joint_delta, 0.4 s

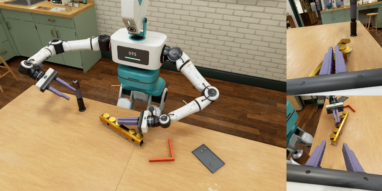R joints 85 64 -80 78 -38 90 -66, 459 -251 215, -15 81 -56, 97 0 -26, 50. L joints 46 56 -76 104 -21 30 -105, 438 36 79, 19 -97 -17, -98 -20 0, 6. Torso joints 283. Base. Camera 1102 401 895, -73 -25 -64, -34 94 2

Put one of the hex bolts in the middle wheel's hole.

R501499500500499501502500 L497499501498500501497512 B500500500
